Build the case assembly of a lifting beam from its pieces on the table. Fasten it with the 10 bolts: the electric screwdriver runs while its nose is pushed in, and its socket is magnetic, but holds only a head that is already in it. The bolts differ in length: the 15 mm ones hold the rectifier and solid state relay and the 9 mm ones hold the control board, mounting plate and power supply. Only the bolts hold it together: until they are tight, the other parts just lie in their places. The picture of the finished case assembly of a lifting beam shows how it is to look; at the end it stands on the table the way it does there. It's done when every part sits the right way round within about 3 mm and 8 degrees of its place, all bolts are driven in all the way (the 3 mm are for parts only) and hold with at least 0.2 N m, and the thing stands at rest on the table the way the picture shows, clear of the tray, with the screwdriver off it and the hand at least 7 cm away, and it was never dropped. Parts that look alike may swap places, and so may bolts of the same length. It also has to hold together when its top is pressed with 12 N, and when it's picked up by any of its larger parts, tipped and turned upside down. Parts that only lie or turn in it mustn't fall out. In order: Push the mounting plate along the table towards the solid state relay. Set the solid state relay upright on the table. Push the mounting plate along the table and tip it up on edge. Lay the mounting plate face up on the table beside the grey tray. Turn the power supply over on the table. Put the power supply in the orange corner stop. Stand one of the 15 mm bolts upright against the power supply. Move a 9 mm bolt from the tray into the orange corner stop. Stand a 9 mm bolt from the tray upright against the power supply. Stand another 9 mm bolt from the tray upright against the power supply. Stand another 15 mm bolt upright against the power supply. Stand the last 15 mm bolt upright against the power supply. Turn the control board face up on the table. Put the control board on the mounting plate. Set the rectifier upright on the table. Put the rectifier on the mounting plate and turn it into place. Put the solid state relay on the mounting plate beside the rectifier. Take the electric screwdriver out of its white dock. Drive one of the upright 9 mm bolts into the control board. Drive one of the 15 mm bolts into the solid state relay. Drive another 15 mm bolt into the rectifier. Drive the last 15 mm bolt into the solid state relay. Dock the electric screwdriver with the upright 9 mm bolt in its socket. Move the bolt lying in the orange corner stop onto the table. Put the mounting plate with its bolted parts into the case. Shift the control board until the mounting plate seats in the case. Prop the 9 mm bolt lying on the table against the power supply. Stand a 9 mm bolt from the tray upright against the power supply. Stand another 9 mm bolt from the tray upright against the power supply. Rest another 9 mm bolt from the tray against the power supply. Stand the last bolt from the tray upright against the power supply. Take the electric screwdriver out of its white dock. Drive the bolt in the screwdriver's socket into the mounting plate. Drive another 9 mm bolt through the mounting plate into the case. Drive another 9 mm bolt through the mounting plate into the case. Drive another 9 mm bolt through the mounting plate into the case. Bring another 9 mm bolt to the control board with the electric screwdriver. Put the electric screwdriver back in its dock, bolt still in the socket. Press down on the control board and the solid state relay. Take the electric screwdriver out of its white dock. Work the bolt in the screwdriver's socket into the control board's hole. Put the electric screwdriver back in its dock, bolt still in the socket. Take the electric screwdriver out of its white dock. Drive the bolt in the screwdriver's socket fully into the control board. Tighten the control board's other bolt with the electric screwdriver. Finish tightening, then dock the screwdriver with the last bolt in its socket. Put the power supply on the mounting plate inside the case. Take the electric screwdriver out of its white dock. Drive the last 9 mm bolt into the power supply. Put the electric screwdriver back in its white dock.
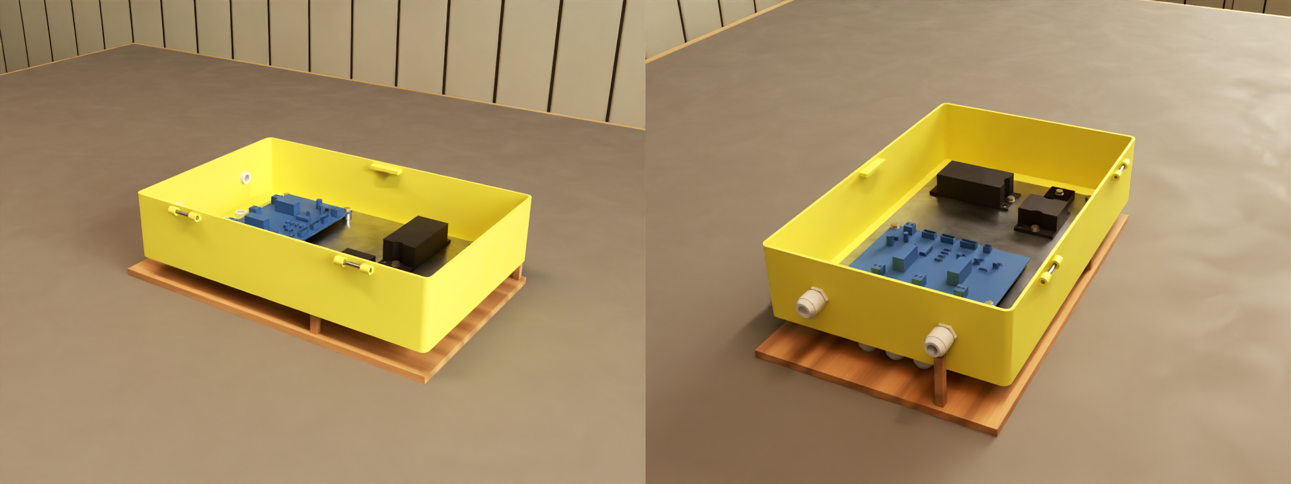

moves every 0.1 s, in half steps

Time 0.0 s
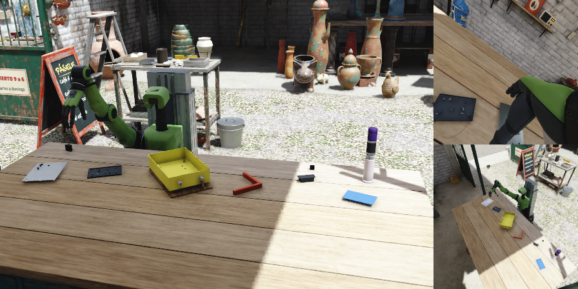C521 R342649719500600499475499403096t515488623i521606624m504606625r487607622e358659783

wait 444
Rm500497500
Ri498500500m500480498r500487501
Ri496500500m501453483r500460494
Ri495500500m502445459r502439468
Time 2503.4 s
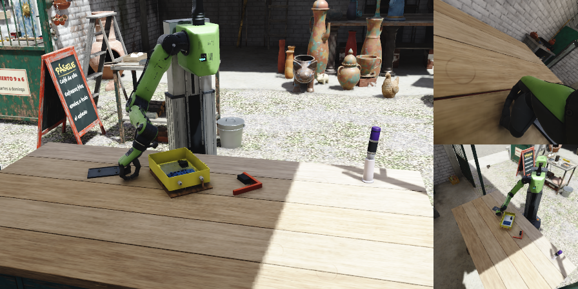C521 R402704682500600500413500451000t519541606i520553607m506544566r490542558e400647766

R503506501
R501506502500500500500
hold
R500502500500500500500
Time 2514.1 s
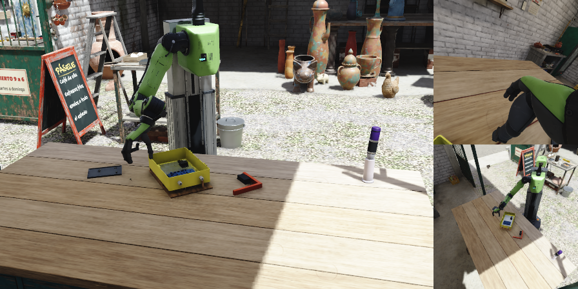C521 R421666655513595472416496446073t515503625i523590625m506591625r490540566e408641751

R540418444480494490500t501523499i499485500m500485498r500500497
R540416448481494492500t502535496i499481499m500480497
R541414452482492491500t500493499i500507500m500505501r500500501
R541412456481492492500i501513500
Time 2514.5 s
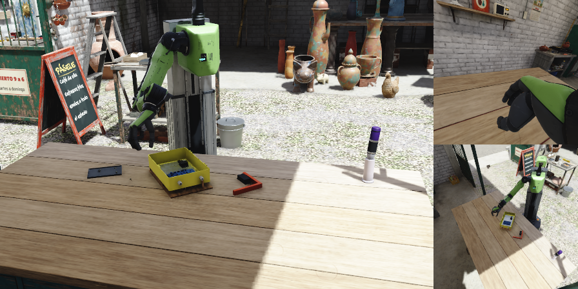C521 R428651646520590462418494443034t516527624i523576625m506576624r490540564e413637743

R540410459480492490500
R539408462481494492500
R539404466481492492500
R540404472481492492500
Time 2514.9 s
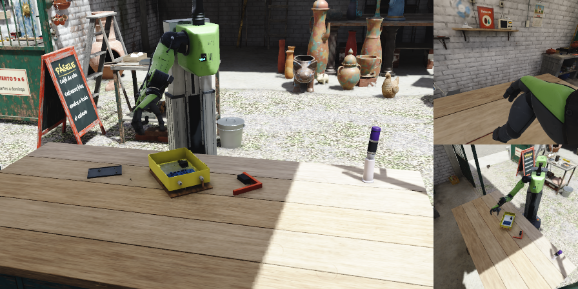C521 R438629636529582450421491439069t515505624i524589625m506589626r490540566e419632736

R540402477481492492500
R539402479480492494500
R538400482480490494500
R540400486480490494500
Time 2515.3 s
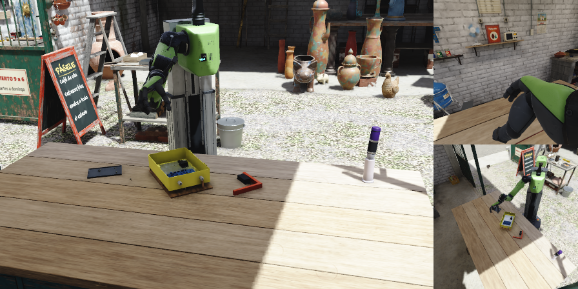C521 R446608632536573442424486436069t515504624i524589625m506589626r490540566e425626730

R540400490480490494500
R539400495480490496500
R541398498480488496500
R546398503479488497500
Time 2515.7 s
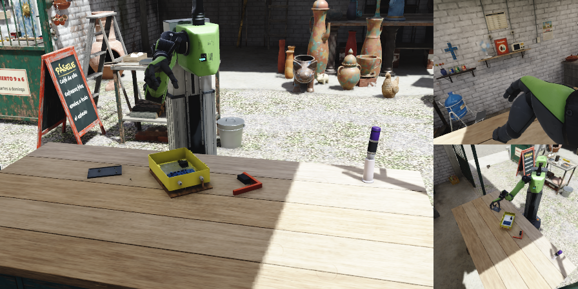C521 R455586631543563435429479433069t515504624i524589625m506589626r490540566e431619725

R549402510479486499500
R554408516478484501500
R562416524479482503500
R570430531481480507500
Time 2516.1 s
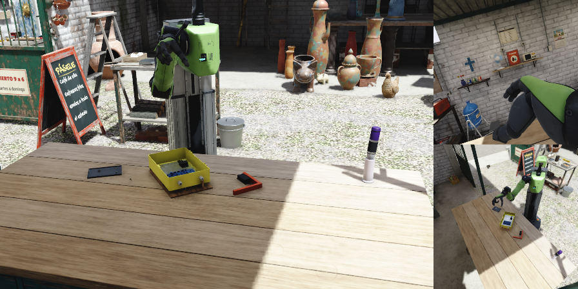C521 R467568635550554432438468429069t515504624i524589625m506589626r490540566e438614721

R581454539484478512500
R589486542488476517500
R586530541494476520500
R576562535500478524500
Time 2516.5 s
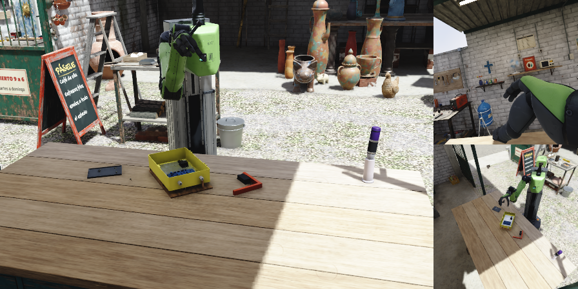C521 R483568644554556437455456422069t515504624i524589625m506589626r490540566e448616723

R562582528506482526500
R550592523509484524500
R543598522513486523500
R536600520513486523500
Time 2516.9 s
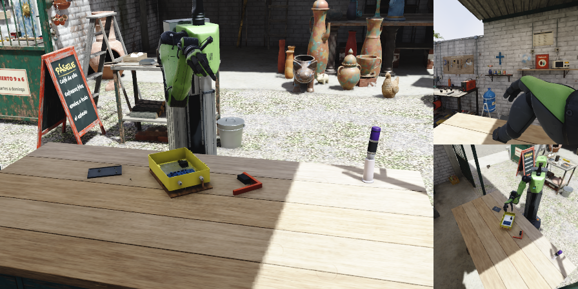C521 R493587649550569447472455415070t515504624i524589625m506589626r490540566e453626729

R530602521514486524500
R523604520516488524500
R517604521516488524500
R514604520516488524500
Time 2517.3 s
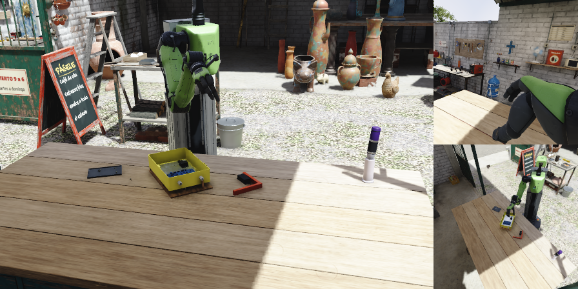C521 R497610654541581459487460409069t515504624i524589625m506589626r490540566e455635737

R509604520516488525500
R507606519518488525500
R503606521518488525500
R499606521518486525500
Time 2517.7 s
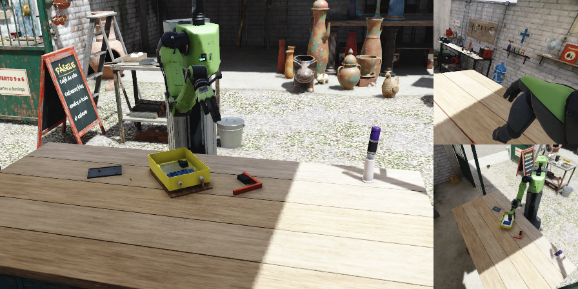C521 R497632658529592473502471404069t515504624i524589625m506589626r490540566e455642743

R494604520517486527500
R490604520519486526500
R485602520519486526500
R484596518518484525500
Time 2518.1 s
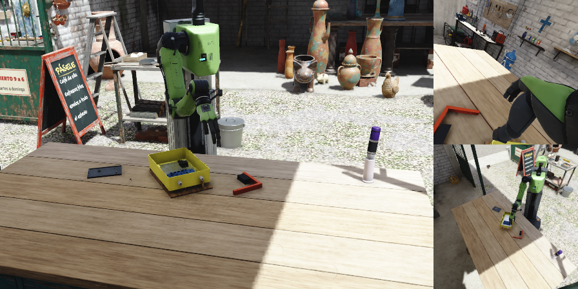C521 R494654663512598487516485402069t515504624i524589625m506589626r490540566e453646748

R483584515516486524500
R484568512514488520500
R485552510512490516500
R488538508508492512500
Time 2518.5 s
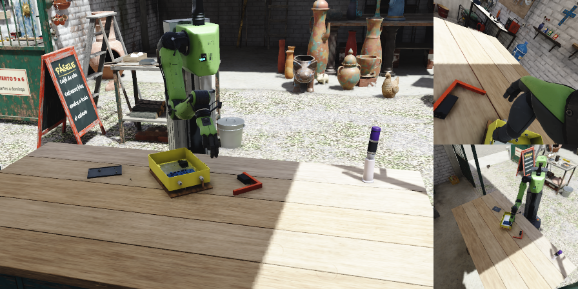C521 R490667666500600497526498403069t515504624i524589625m506589626r490540566e452648750

R494520505
hold
R500498500500500500500
hold
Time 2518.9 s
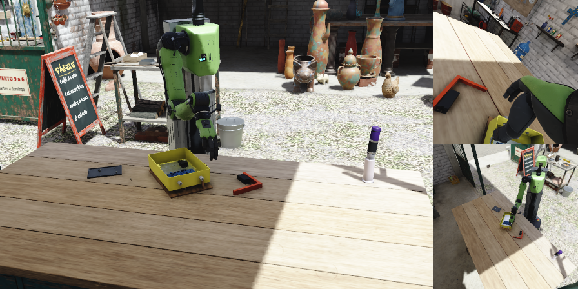C521 R490669666498600498527498404069t515504624i524589625m506589626r490540566e452648751

hold
B500500503
R512500501502498499500 B500500514
R535500503501492497500 B500500532
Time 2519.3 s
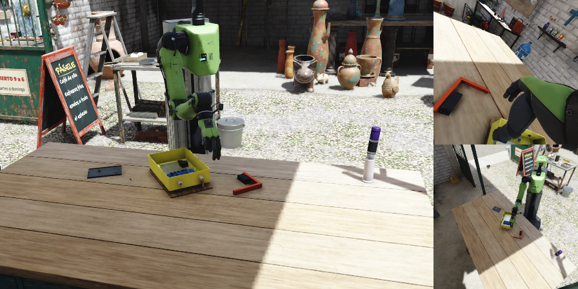C521 R495669667499600499530499405069t515504624i524589625m506589626r490540566e454648750

R563500508503486496500 B500500549
R574500511503484496500 B500500557
R559498512501486497500 B500500555
R520500506499494498500 B500500542
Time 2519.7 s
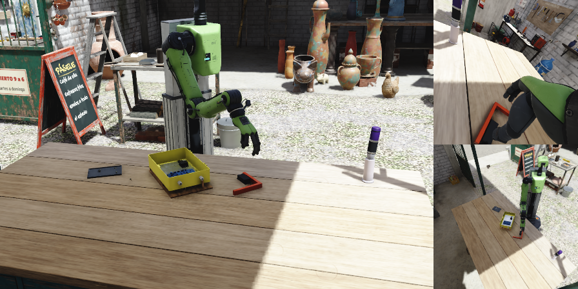C521 R533669676501600500553499415070t515504624i524589625m506589626r490540566e474646750

R477498493498506501500 B500500523
R442500481499514503500
R432500477497516504500
R446500484496514502500
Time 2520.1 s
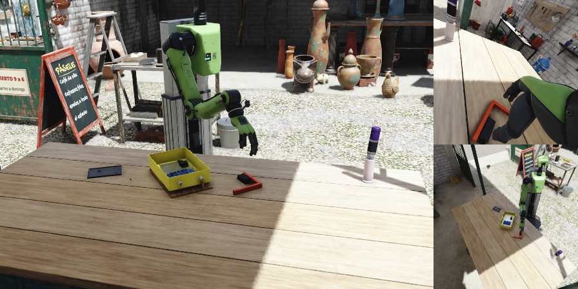C521 R526669674499600498548499412070t515504624i524589625m506589626r490540566e472648749

R470500492498508501500
hold
R497500499
hold
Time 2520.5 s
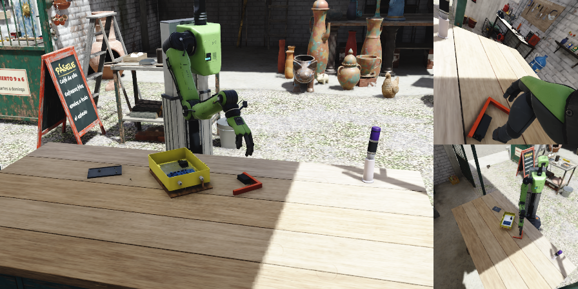C521 R523669673499600498546499411070t515504624i524589625m506589626r490540566e469648748

hold
hold
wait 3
R500508500
R498528501
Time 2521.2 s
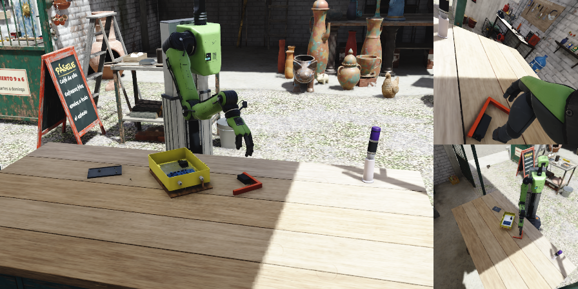C521 R523670673499600498546499411070t515504624i524589625m506589626r490540566e469648748

R496548502
R498560501
R500562500
R500558500
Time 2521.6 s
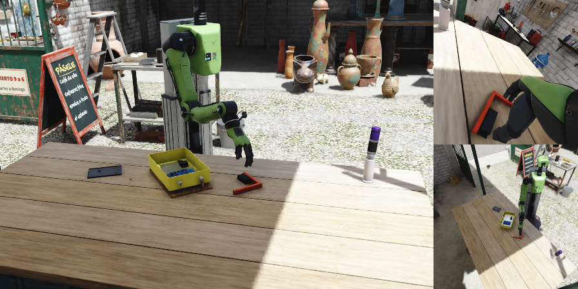C521 R522682673499600498546499411070t515504624i524589625m506589626r490540566e467651751

R500546500
R500534500
R501524502500500500500
R501518502
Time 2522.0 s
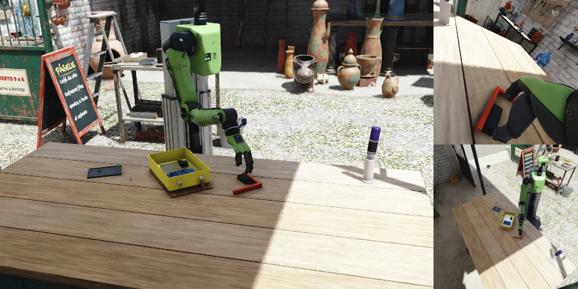C521 R523689673499600498546499411070t515504624i524589625m506589626r490540566e467652752

R500514500
hold
hold
hold
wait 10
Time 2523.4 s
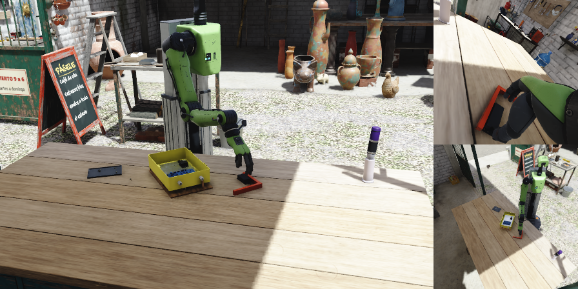C521 R522690673499600498546499411070t515504624i524589625m506589626r490540566e467652753

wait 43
R503502501
R505512502500498500500
R505522502
R503528501500498500500
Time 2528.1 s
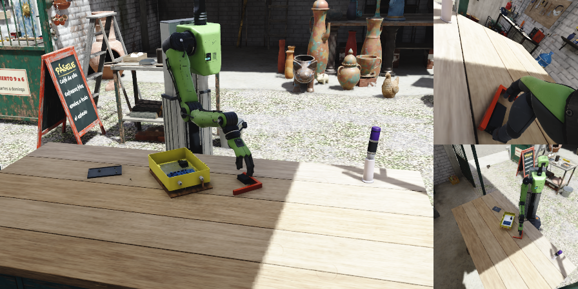C521 R523693673499600498547499412070t515504624i524589625m506589626r490540566e467652753

R500528500
R500526500
R500522500
R500516500
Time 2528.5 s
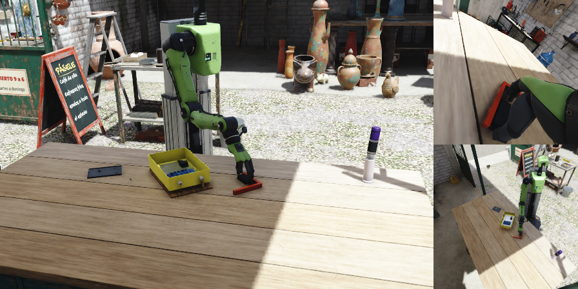C521 R523698673499600499547499412070t515504624i524589625m506589626r490540566e467652753

R500510500
R500508500
R500506500
R500504500
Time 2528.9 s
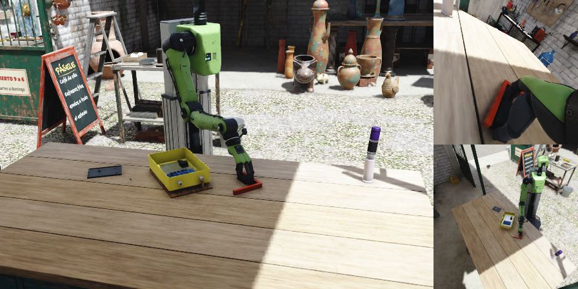C521 R523700673499600499547499412070t515504624i524589625m506589626r490540566e467652754

hold
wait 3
Rt500506500i500495500m500495500
hold
Rt500506500i500495500m500495500
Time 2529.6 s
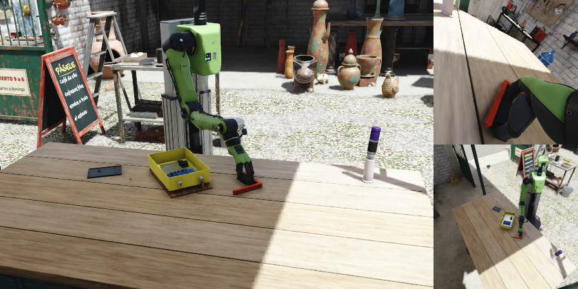C521 R523700673499600498547499412062t515509624i524585625m506585626r490540566e467652754

Rt500505500i500495500m500495500
Rt500504500i500495500m500495500
Rt500504500i500495500m500495500
Rt500499500i500499500m500498500
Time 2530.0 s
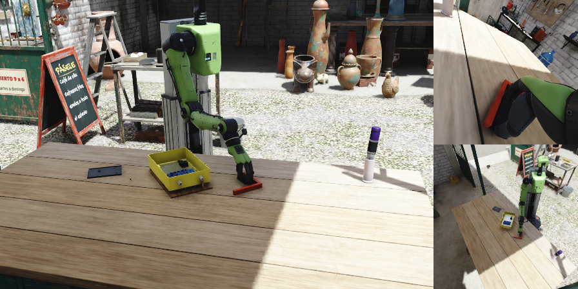C521 R523700673499600498547499412053t515512624i524580625m506580626r490540566e467652754

Rt500508500i500497500m500497499r500500499
Rt501517498i499493499m500493498r500500497
Rt501523496i499490499m500490497
Rr500500497
Rt501522496i499488499m500488498r500500497
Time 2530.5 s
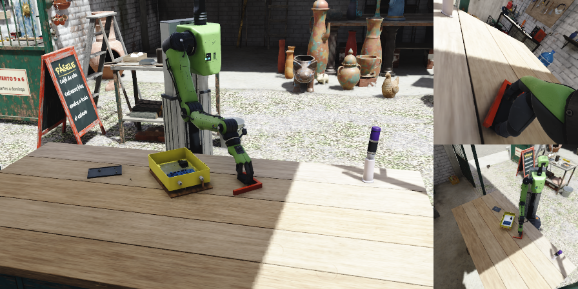C521 R523700673499600499547499412050t515515624i524580625m506580625r490540563e467652754

hold
Rr500500497
Rm499488497r500501497
hold
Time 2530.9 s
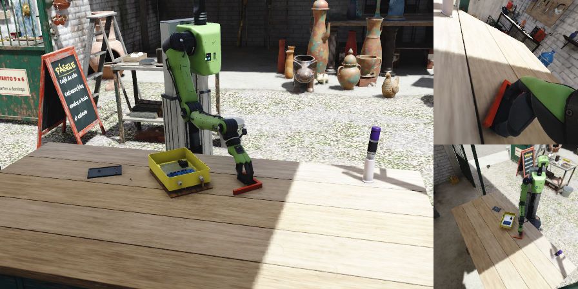C521 R523700673499600498547499412050t515515624i524579626m506579626r490540559e467652754

Rr500501498
Rr500501498
hold
Rr500501499
Rr500501499
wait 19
Rt500522496
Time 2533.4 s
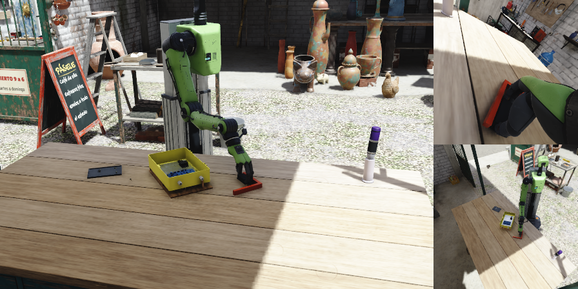C521 R523700673499600498547499412050t515515624i523579626m506579625r490543555e467652754

hold
hold
Rt501522496
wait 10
Rt502522496
hold
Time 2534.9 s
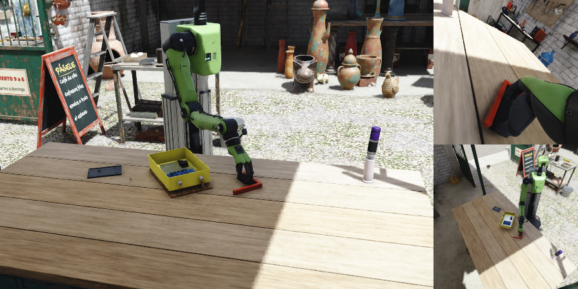C521 R523700673499600498547499412049t515515624i523579626m506579625r490543555e467652754

hold
hold
Rm500489498
R501500497498498501500t501522496
R504500494499496503500
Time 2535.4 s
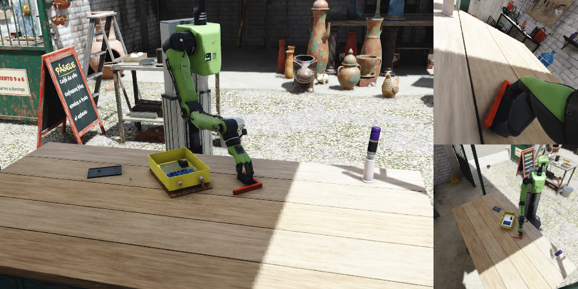C521 R523700673499600498548498412049t515515624i523579626m506579626r490543555e467652754

R504498494499496503500
R505500496499496503500m500489497
hold
hold
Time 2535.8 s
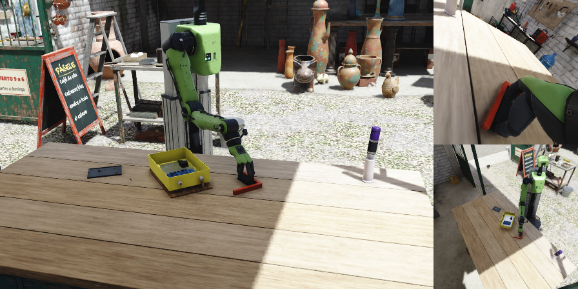C521 R524700672498600497550499413049t515515624i523579626m506579626r490543555e468651753

hold
hold
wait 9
Rt501518497i500491498m500491498
Rt500507500i500496500m500497500
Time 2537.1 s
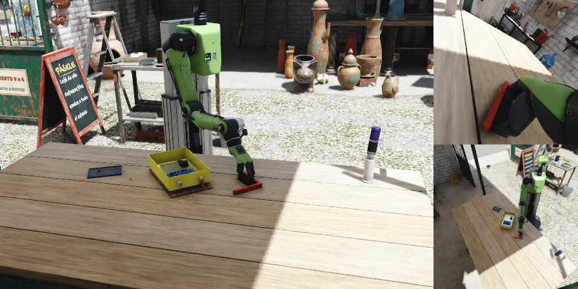C521 R524700672498600497550499413050t515514624i524579625m506579626r490543555e468651753

Rt500499500i500501500m500501500
Rt500498500i500502500m500502500
Rt500497500i500503500m500503500
Rt500496500i500504500m500504500
Rt500493500i500506500m500506500r500498504
Rt500495500r500499505
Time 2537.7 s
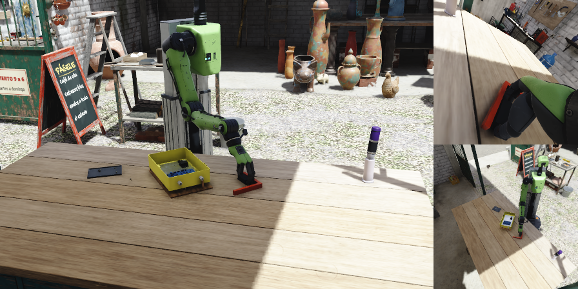C521 R524700672498600497550499413061t515509625i524585626m507585626r490542556e468651753

Rr500500507
Rr500499506
Rr500499505
Rr500499503
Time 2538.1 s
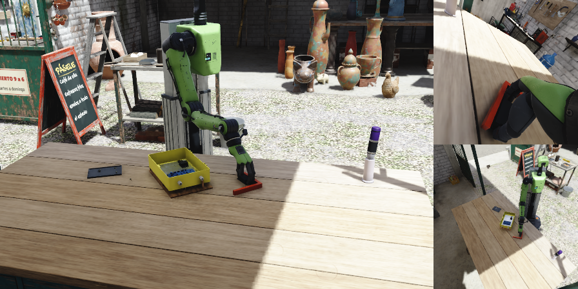C521 R524700672498600497550499413067t515506625i524587625m507587626r490541564e468651753

hold
Rt500501500
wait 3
R500498500
R500494500
R500490500
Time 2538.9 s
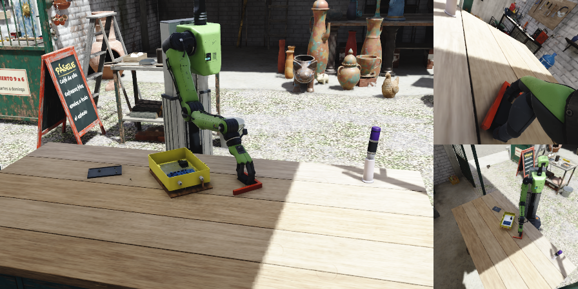C521 R524699672498600497550499413066t515506625i524587625m507587626r490540566e468651753

R500488500
R500484500
R500478500
R500472500
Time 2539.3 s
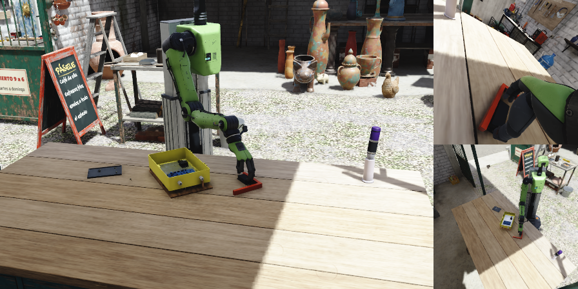C521 R524696672498600497550499413066t515506625i524587625m507587626r490540566e468651752

R501470502
R501478502
R500490500500500500500
hold
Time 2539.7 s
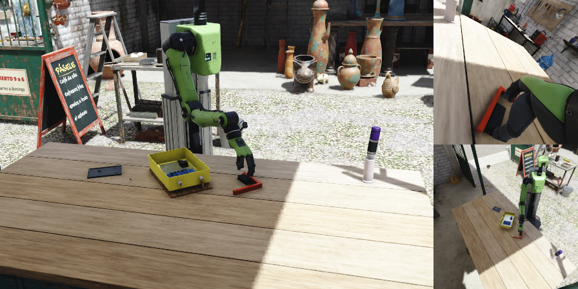C521 R524692672497600497550499413066t515506625i524587625m507587626r490540566e468651752

hold
hold
hold
hold
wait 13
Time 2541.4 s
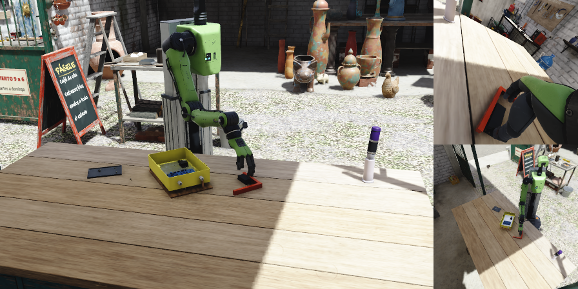C521 R524692672497600497550499413066t515506625i524587625m507587626r490540566e468651752

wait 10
R499504503
R499508503
R499516503
R501524502
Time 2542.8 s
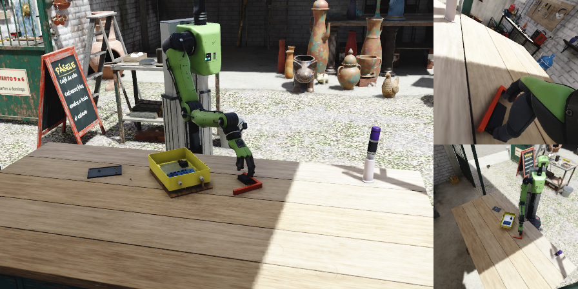C521 R524694672498600497550499413066t515506625i524587625m507587626r490540566e468651752

R500526500
R500522500
R500516500
R500514500
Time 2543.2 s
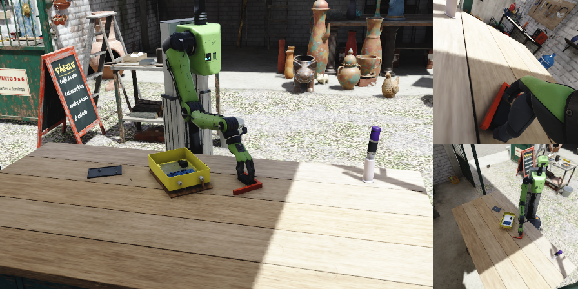C521 R524698673498600497550499413066t515506625i524587625m507587626r490540566e468652753

R500510500
R500506500
hold
hold
